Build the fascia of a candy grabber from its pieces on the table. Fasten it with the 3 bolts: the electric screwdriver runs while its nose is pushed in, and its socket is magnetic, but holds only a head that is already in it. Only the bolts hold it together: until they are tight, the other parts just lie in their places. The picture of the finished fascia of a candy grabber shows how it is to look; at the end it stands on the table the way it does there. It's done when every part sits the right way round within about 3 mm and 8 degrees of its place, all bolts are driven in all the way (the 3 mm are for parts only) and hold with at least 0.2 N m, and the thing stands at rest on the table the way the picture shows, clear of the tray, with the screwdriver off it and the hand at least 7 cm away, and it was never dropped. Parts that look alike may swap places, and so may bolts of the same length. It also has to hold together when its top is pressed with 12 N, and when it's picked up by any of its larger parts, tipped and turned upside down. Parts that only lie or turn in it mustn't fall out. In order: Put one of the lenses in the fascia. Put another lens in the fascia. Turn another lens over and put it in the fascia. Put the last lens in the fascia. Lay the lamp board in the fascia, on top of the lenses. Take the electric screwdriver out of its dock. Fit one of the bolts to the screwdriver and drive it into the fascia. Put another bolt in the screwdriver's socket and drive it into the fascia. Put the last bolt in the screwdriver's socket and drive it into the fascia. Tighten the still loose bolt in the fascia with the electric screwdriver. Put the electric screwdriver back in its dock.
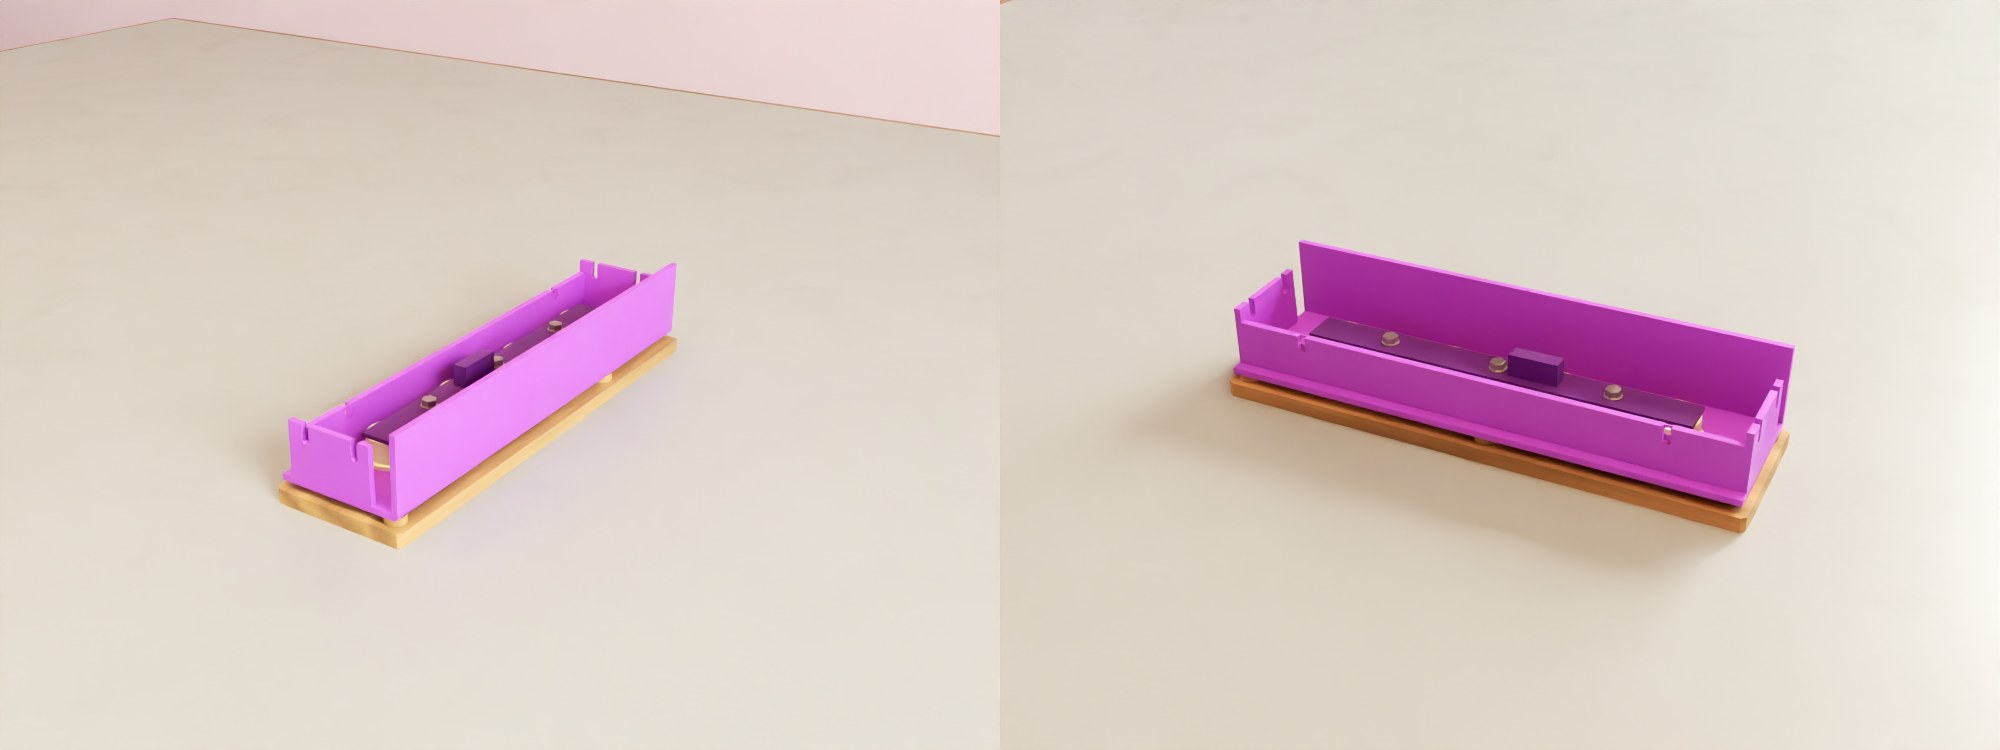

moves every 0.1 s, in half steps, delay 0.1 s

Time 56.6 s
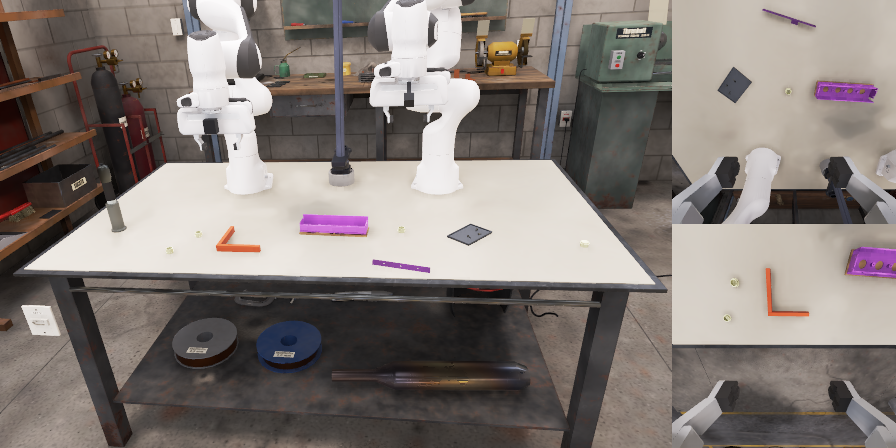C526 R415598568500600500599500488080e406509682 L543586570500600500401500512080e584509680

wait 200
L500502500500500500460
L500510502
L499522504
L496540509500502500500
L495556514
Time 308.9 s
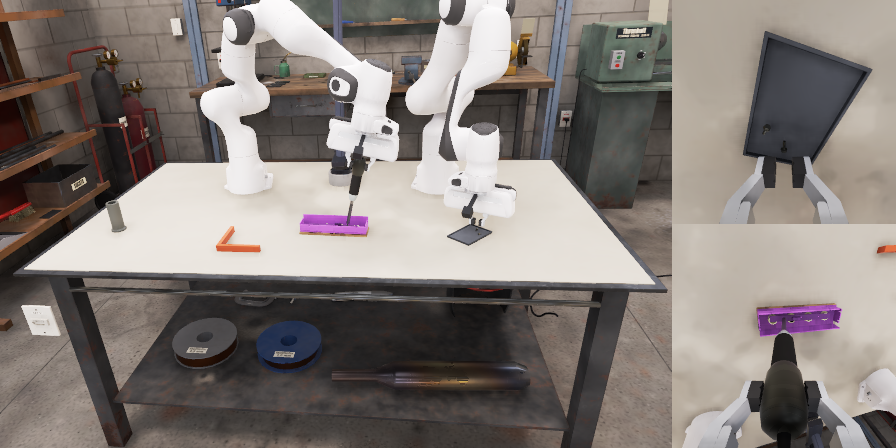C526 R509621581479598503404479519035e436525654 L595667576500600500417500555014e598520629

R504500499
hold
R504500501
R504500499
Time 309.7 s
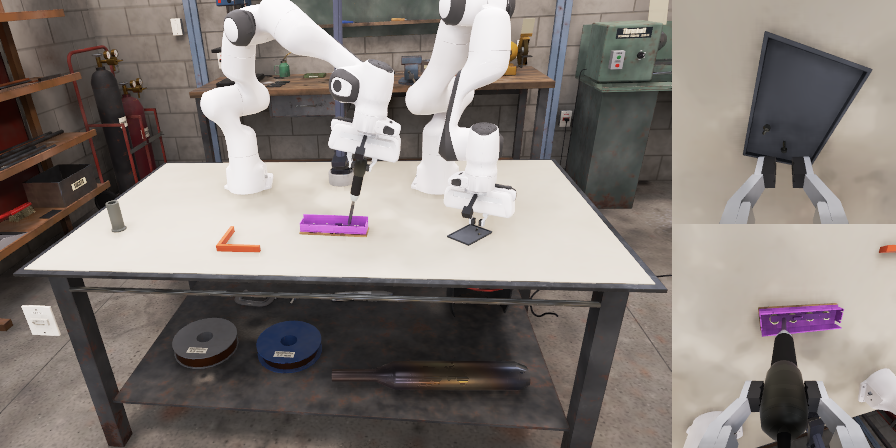C526 R510621582479598503404479519035e437525653 L595667576500600500417500555014e598520629

R501498504
R501498504
R499498502
hold
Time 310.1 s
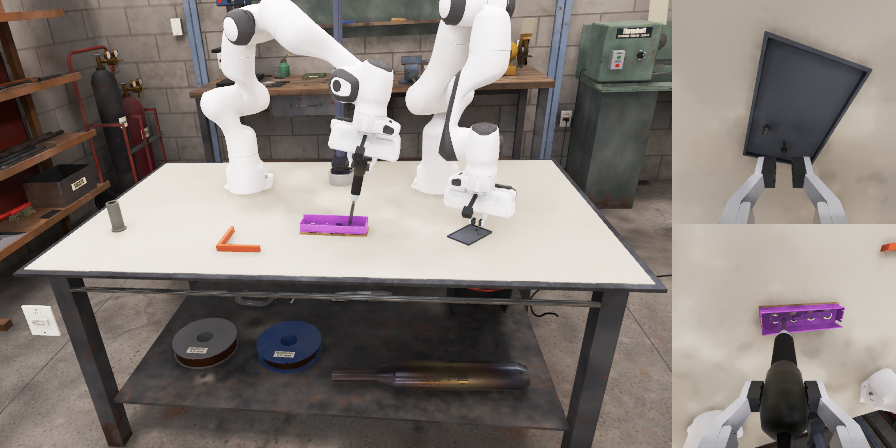C526 R510621582480598503404479519035e436525654 L595667576500600500417500555014e598520629

R500500500
hold
hold
hold
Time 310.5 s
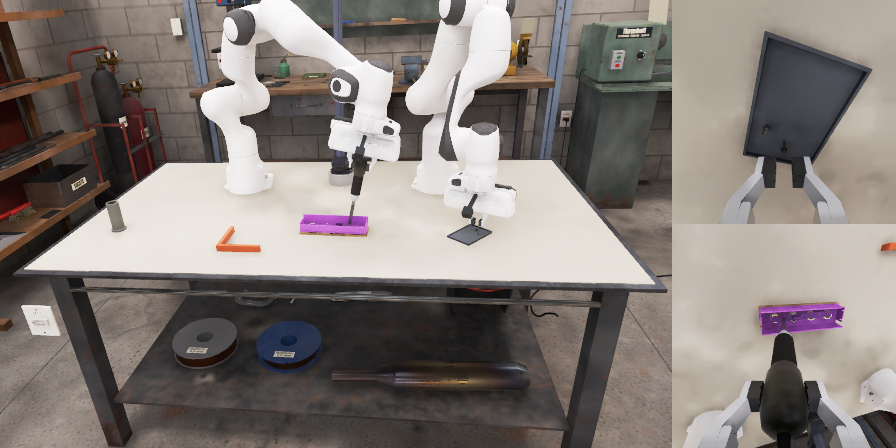C526 R510621582480598503404479519035e436525654 L595667576500600500417500555014e598520629

hold
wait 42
R498498500
hold
R498498500
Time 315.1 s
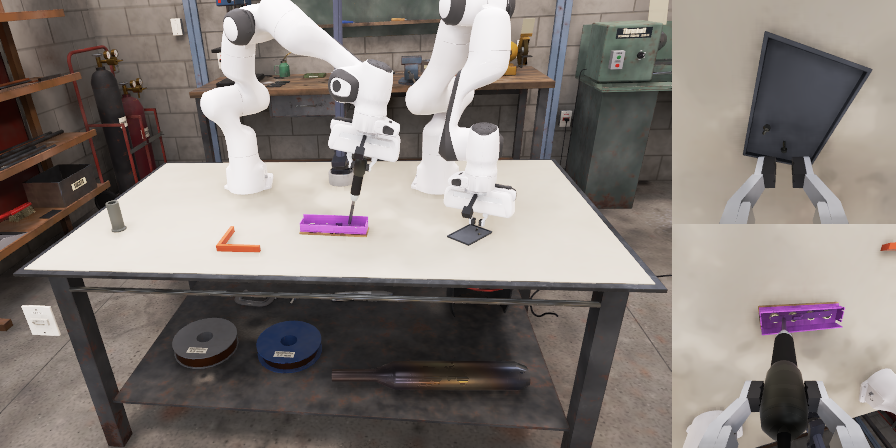C526 R510621582480598503404479519035e436525654 L595667576500600500417500555014e598520629

R498500500
R498500500
R498500500
R500500500
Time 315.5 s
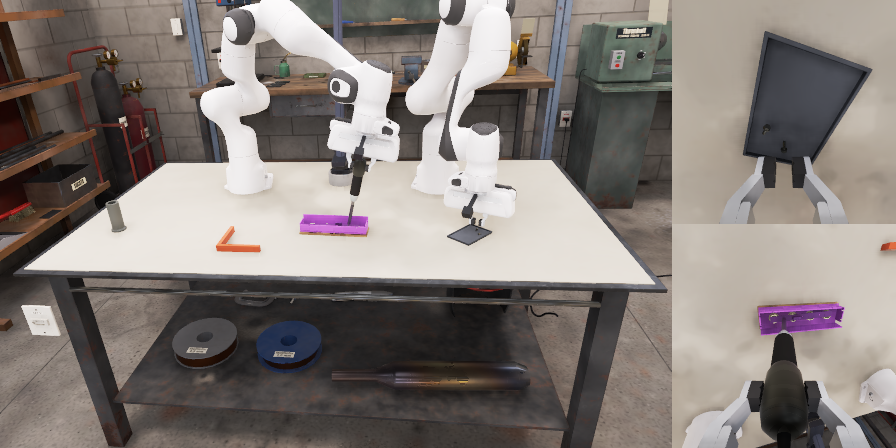C526 R509622582480598503404479519035e436524654 L595667576500600500417500555014e598520629

hold
R502500500
R504500499
hold
R504498499
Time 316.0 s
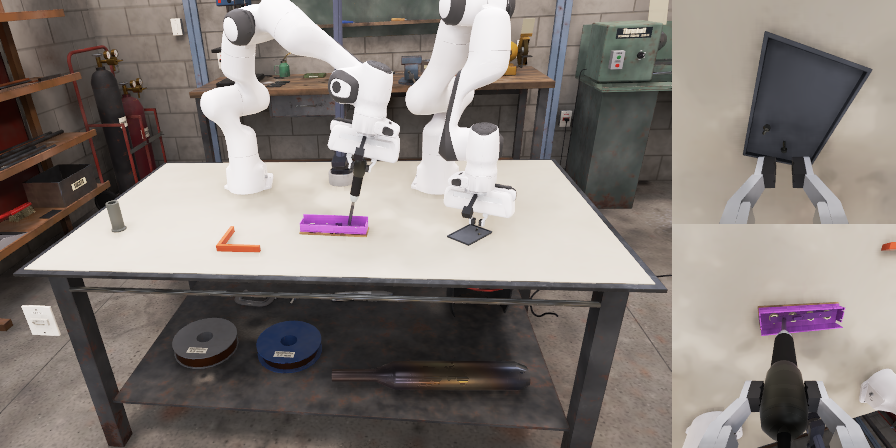C526 R510622582479598503404479519035e437525653 L595667576500600500417500555014e598520629

R502500500
hold
R499500502
hold
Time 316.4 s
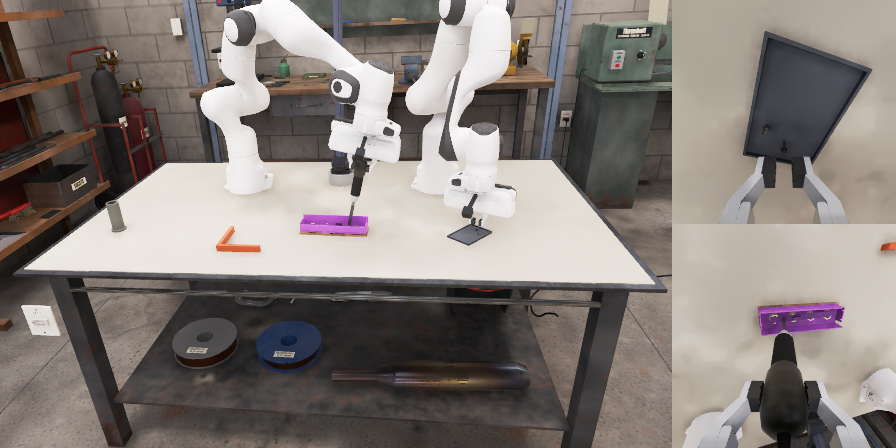C526 R510622582479598503404479519035e437525653 L595667576500600500417500555014e598520629

hold
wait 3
R500500500
hold
hold
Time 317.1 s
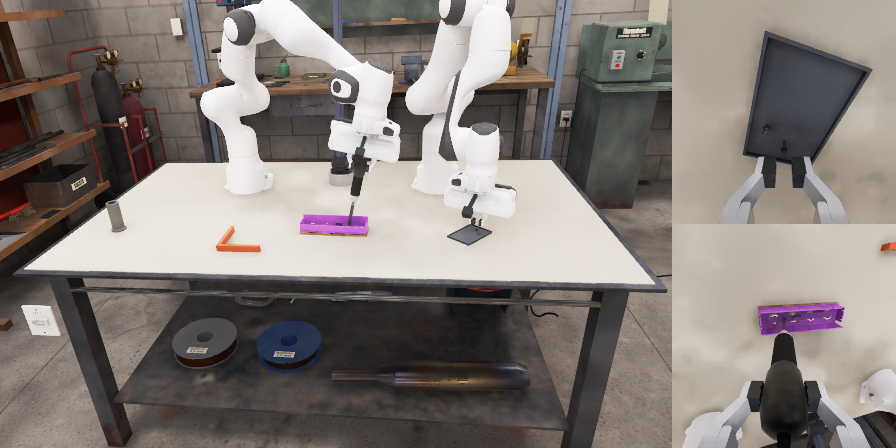C526 R510622582479598503404479519035e437525653 L595667576500600500417500555014e598520629

hold
hold
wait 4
R496498501500500498500
R490498502499500494500
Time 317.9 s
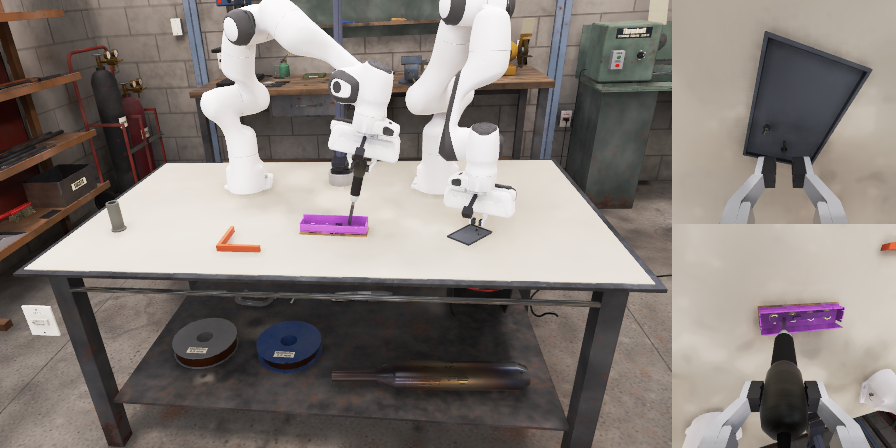C526 R509622583480598502404480519035e436524654 L595667576500600500417500555014e598520629

R484498502500500490500
R480498503499500488500
R476500504497500486500
R477500506496500484500
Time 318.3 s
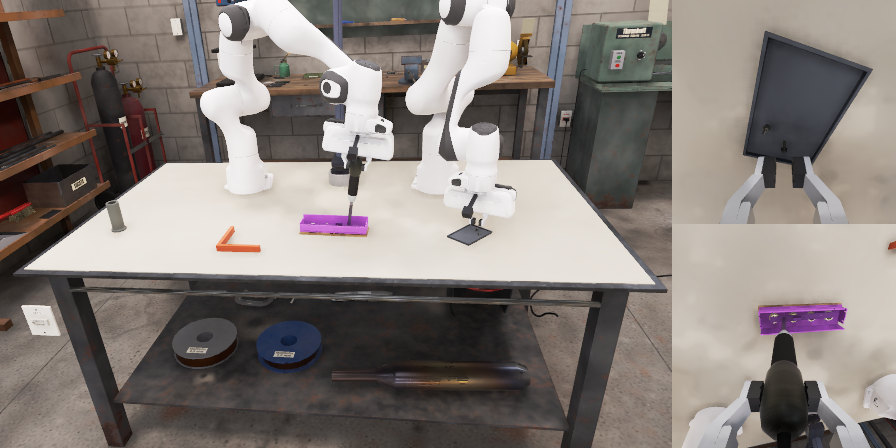C526 R505622583488599501403488519035e431521657 L595667576500600500417500555014e598520629

R476500504498500484500
R478498503497500486500
R483500504498500490500
R488502503498500492500
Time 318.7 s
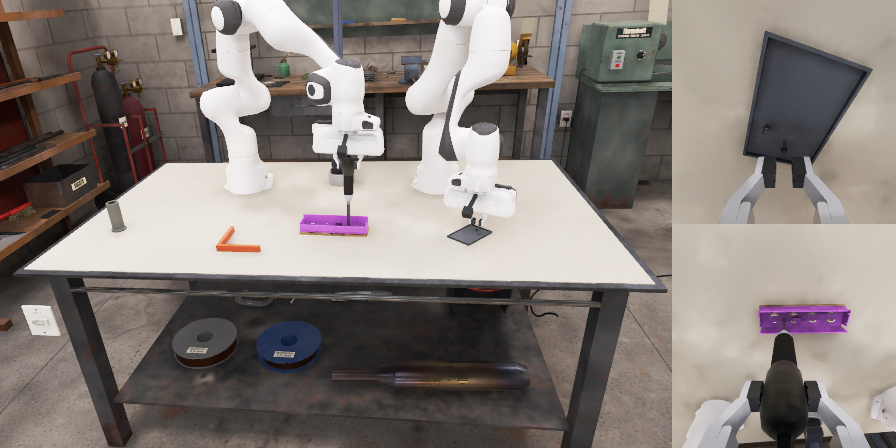C526 R500621584499600499402499519035e427517661 L595667576500600500417500555014e598520629

hold
hold
hold
hold
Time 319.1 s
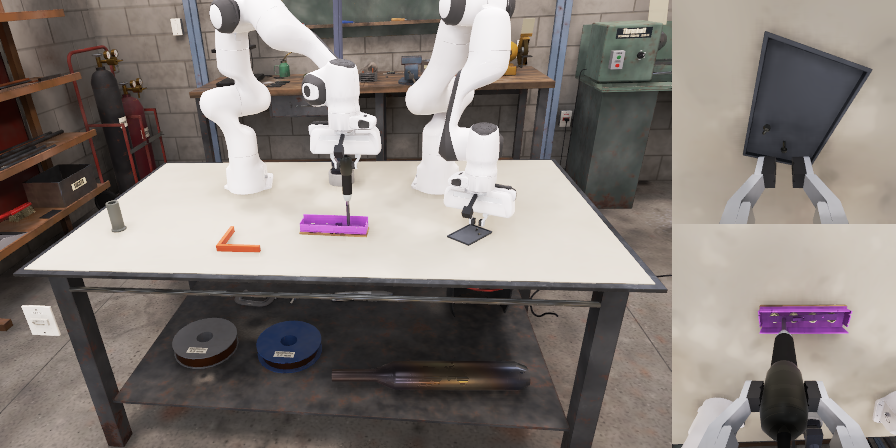C526 R500621584500600499402500519035e426517662 L595667576500600500417500555014e598520629

hold
R500502500
hold
hold
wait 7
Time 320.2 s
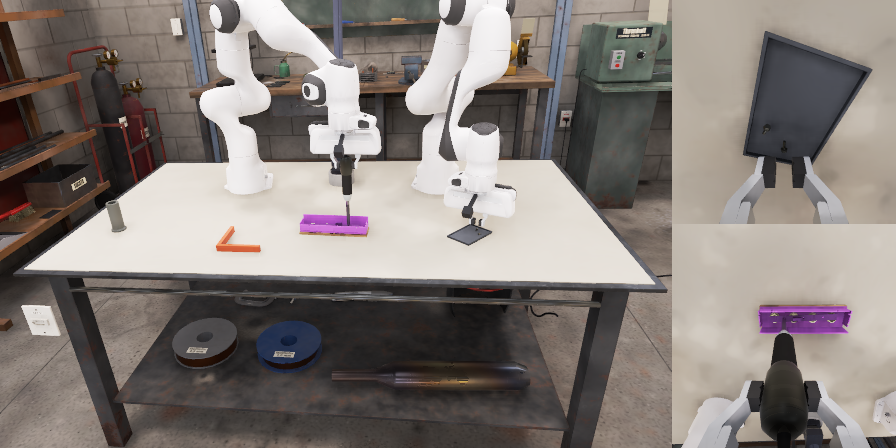C526 R500621584500600499402500519035e426517662 L595667576500600500417500555014e598520629

hold
hold
hold
hold
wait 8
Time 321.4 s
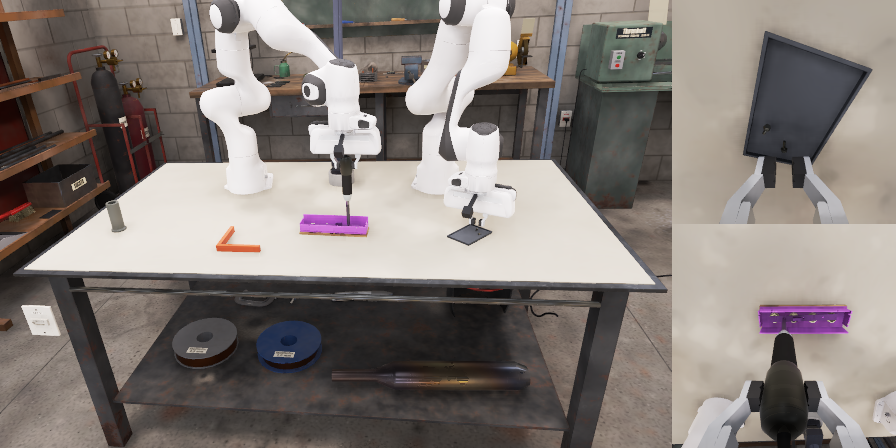C526 R500621584500600499402500519035e426517662 L595667576500600500417500555014e598520629

hold
hold
hold
hold
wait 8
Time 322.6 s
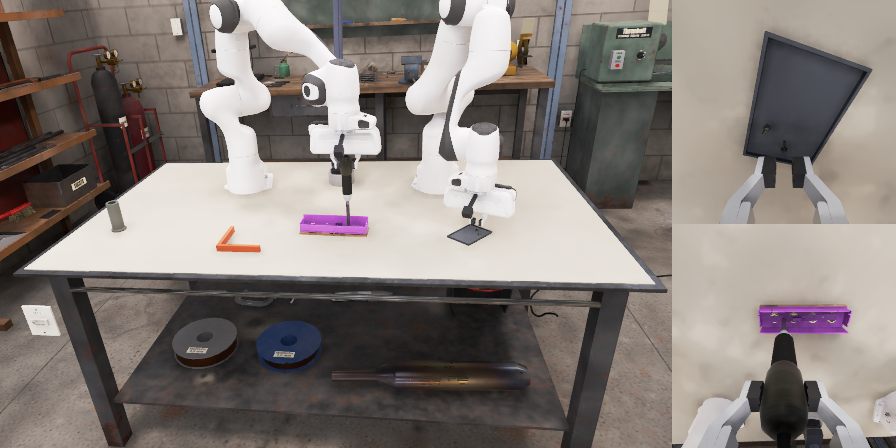C526 R500621584500600499402500519035e426517662 L595667576500600500417500555014e598520629

hold
hold
hold
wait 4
R500504498
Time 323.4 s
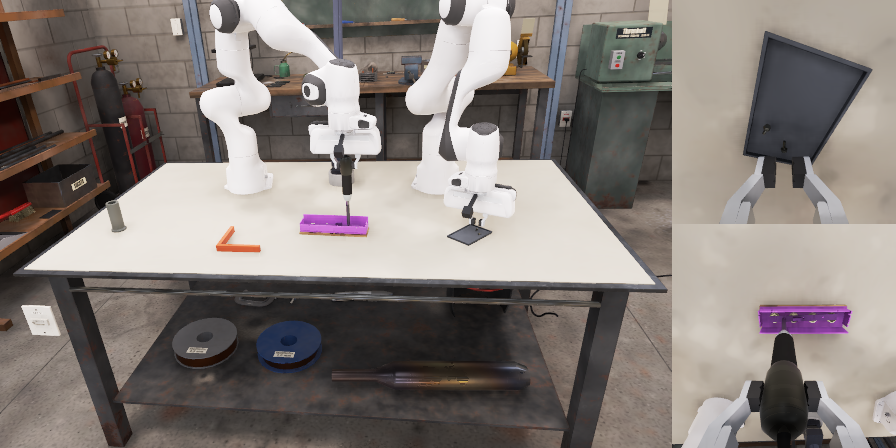C526 R500621584500600499402500519035e426517662 L595667576500600500417500555014e598520629

R500506498
R500508500
R500508500
R500510500
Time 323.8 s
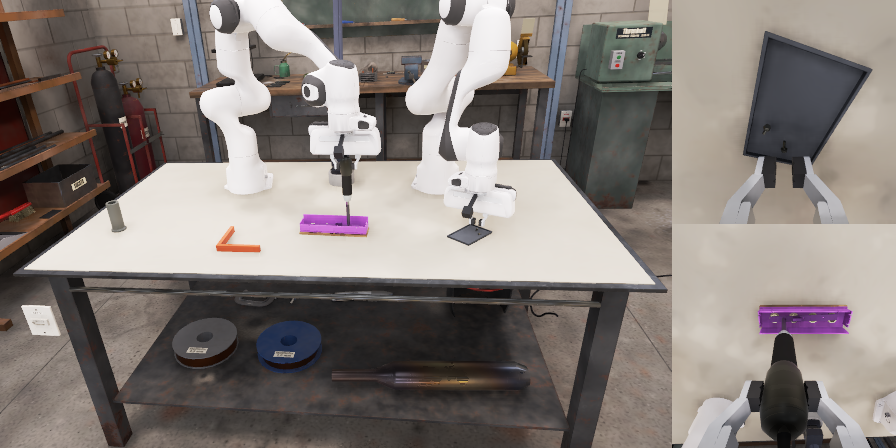C526 R500622584500600499402500519035e426517661 L595667576500600500417500555014e598520629

R500510500
hold
R500508500
hold
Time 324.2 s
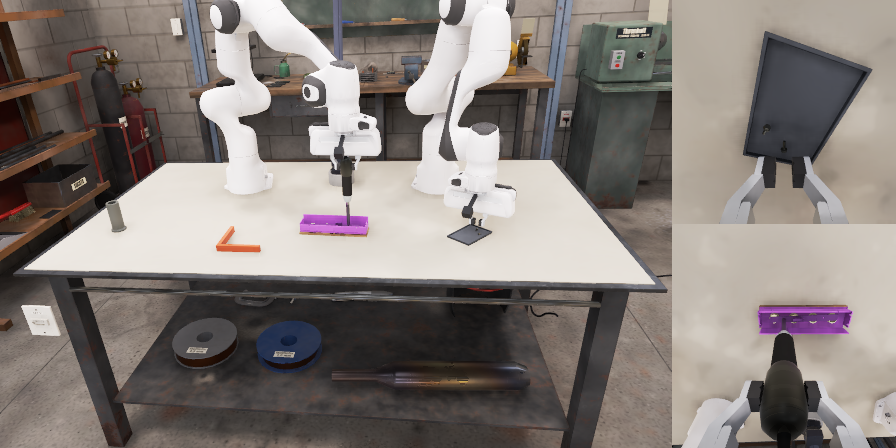C526 R500622584499600499402500519035e426517661 L595667576500600500417500555014e598520629

hold
hold
R500506500
R500504500
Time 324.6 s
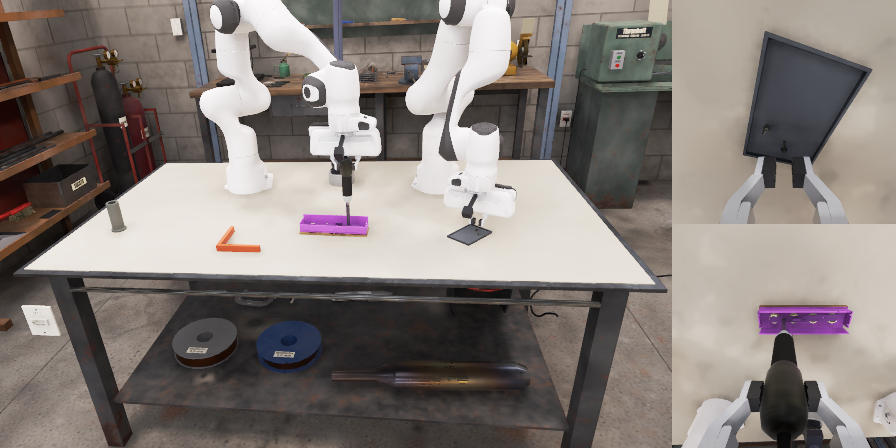C526 R500622584499600499402500519035e426517661 L595667576500600500417500555014e598520629

R500500500
R500500500
R500500500
hold
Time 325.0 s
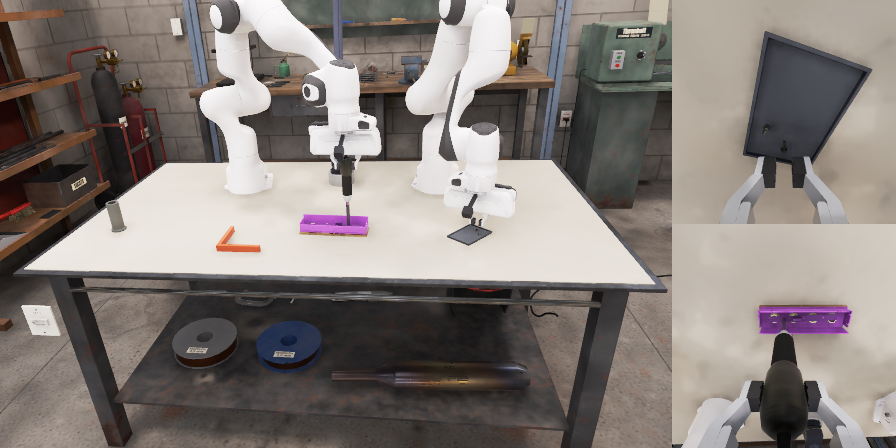C526 R500621584500600499402500519035e426517661 L595667576500600500417500555014e598520629

hold
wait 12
R504502499500500502500
R510502498501500506500
R517502496501500512500
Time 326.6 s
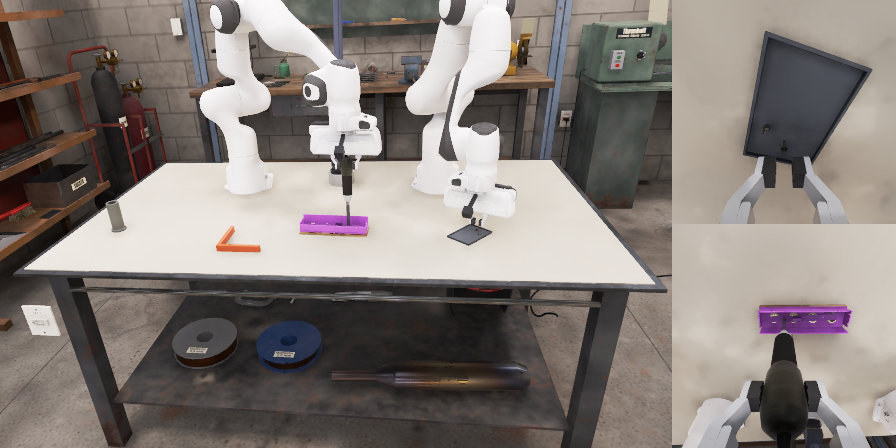C526 R501621584497600499402498519035e427517661 L595667576500600500417500555014e598520629

R525504494502500516500
R532506494503500520500
R538506495504498524500
R539508492504498524500
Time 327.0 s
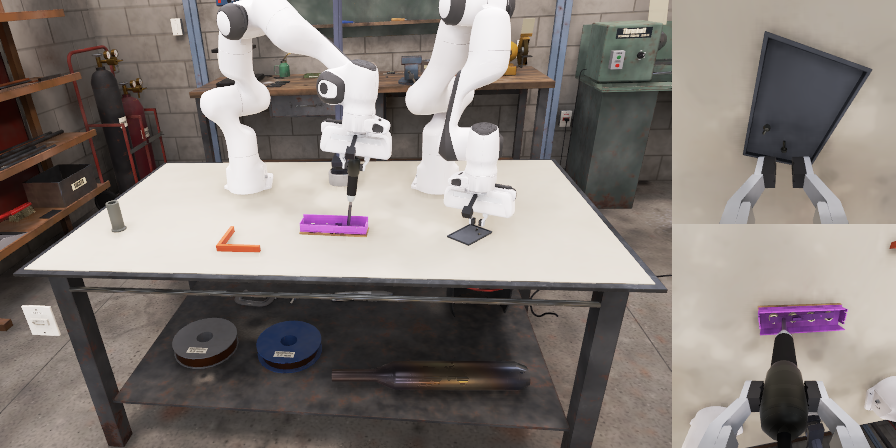C526 R509622583480598503404479518035e434523655 L595667576500600500417500555014e598520629

R541510490506500523500
R541510490503500522500
R541510492503498522500
R539510492503498520500
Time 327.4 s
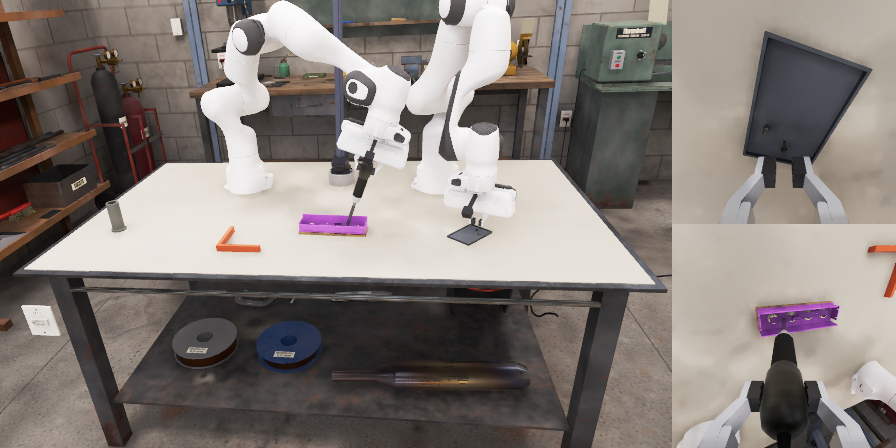C526 R516624581464593506409463517035e446534648 L595667576500600500417500555014e598520629

R533510494502500518500
R526506496501500512500
R516502498500500508500
R508496498
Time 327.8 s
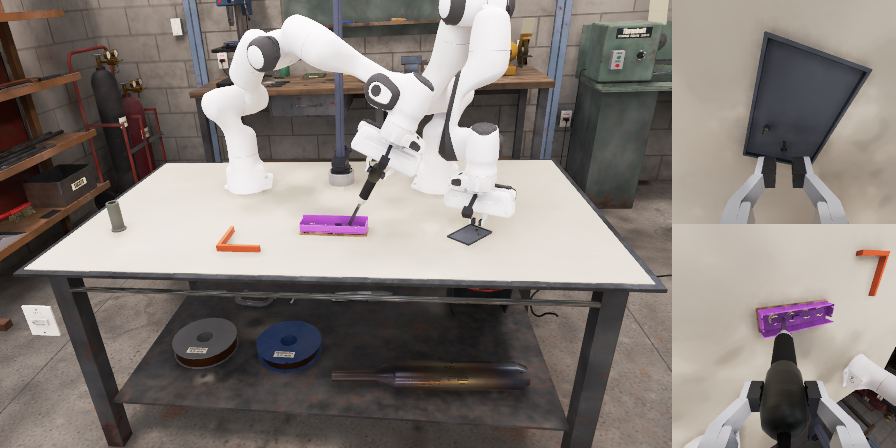C526 R521626580454589508413454517035e453544644 L595667576500600500417500555014e598520629

R504492499500500502500
R500492500
R500494502
hold
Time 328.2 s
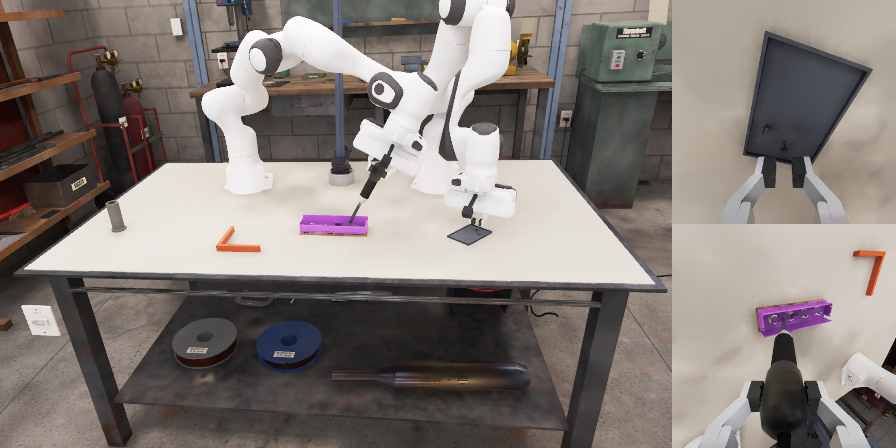C526 R521625580454588508413453517035e454545644 L595667576500600500417500555014e598520629

hold
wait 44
R500494500
R501488498
R500476498
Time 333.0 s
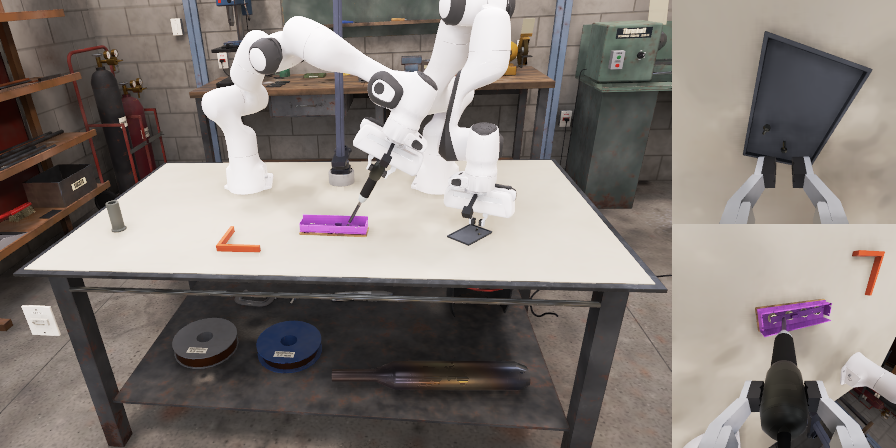C526 R521624580454588508413453517035e454545645 L595667576500600500417500555014e598520629

R493462498501500496500
R481448497500500490500
R465438492500502484500e452436524
R453436493500502477500
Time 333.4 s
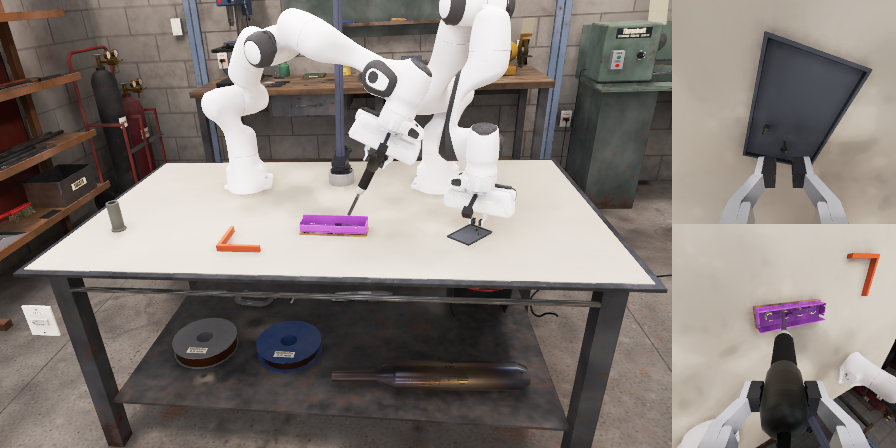C526 R517614579460591508410460517035e448536647 L595667576500600500417500555014e598520629

R441434488499502471500
R433436486498502466500
R426440485497502464500
R423444482495500462500
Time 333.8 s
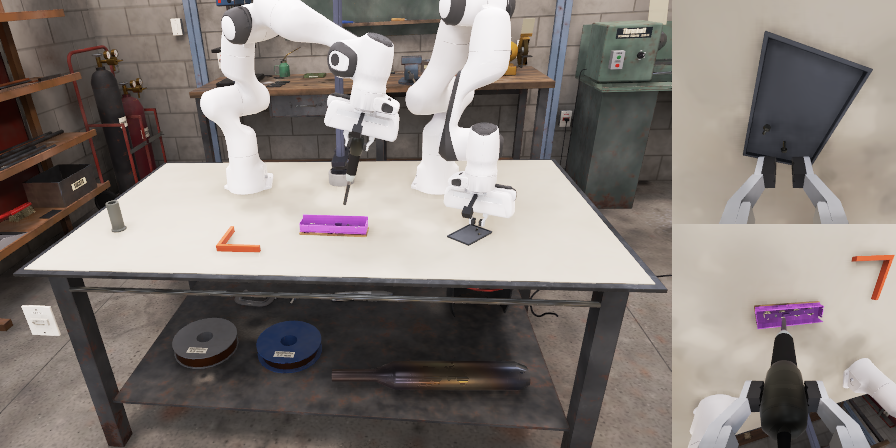C526 R504601576484598506403483518035e431520657 L595667576500600500417500555014e598520629

R418452475493500463500
R419462473491502463500
R423474472491504465500
R436486475493502471500
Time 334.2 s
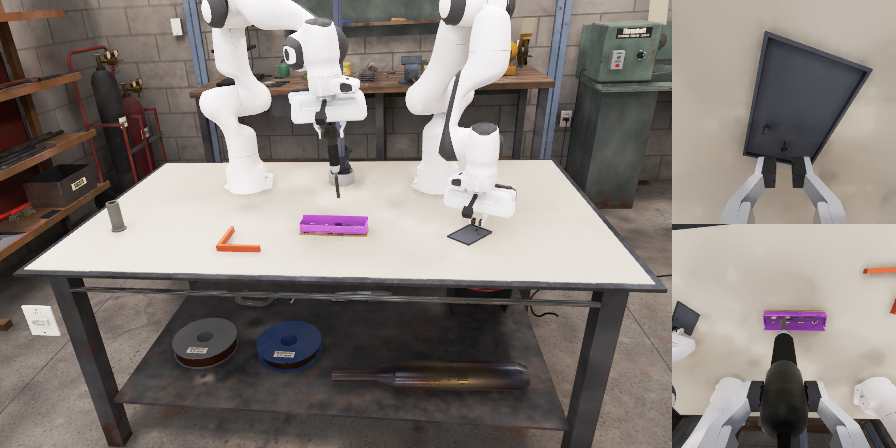C526 R487593571512599500402512519035e417512669 L595667576500600500417500555014e598520629

R452500481493502479500
R472512488495502487500
R488512493
R495510495
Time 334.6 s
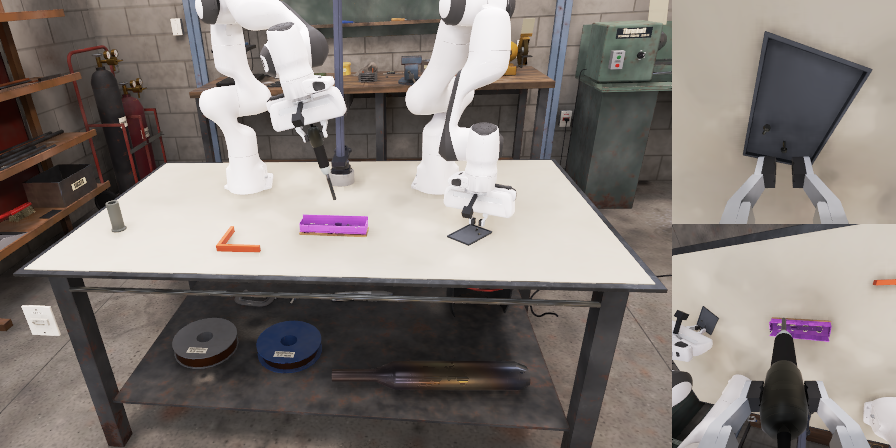C526 R480595568523597496405524519035e415511672 L595667576500600500417500555014e598520629

hold
hold
R500498502500500498500
hold
